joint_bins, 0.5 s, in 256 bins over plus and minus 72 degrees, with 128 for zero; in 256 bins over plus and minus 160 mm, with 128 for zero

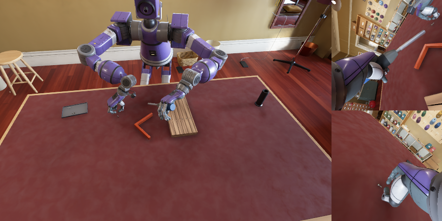R joints 118 29 -104 100 56 -101 134, 541 -145 20, -1 0 -100, 50 -87 0, 2, tips 18 34 106, 18 60 108, 6 43 74, -10 40 66. L joints 106 52 -68 93 77 -39 -30, 673 173 171, 55 1 -84, -43 86 -27, 0, tips 18 -68 114, 22 -74 125, 4 -43 121, -13 -61 121. Torso joints 327. Base. Camera 1206 211 789, -68 -6 -73, -11 99 2

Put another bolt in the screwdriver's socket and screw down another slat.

123 125 127 119 125 132 127 5 128 128 128 128 128 128 128 128 128 128 128 128 128 128 128 128 128 128 128 0 128 128 129 127 129 128 128 128 128 128 128 128 128 128 128 128
